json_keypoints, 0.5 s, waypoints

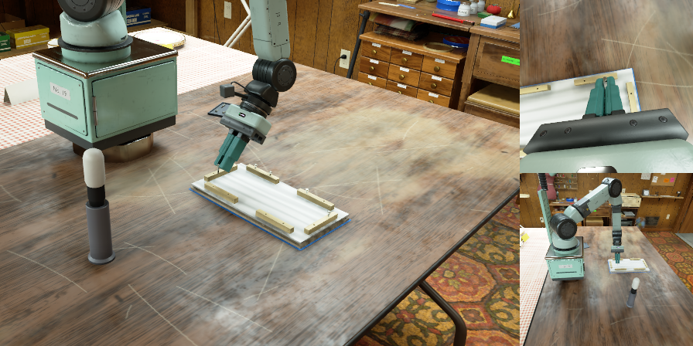R 349 25 69, -3 -64 -77, -100 4 1, 6. Camera 1155 -823 655, -57 68 -46, 75 66 5
{"arm": {"points": [352.8, 102.3, 161.3, 361.8, 24.8, 69.3, 335.9, 25.8, 69.5]}}

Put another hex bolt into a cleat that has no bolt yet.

{"arm": {"points": [354.9, 90.9, 139.8, 361.9, 11.6, 49.5, 341.8, 12.4, 49.5]}}
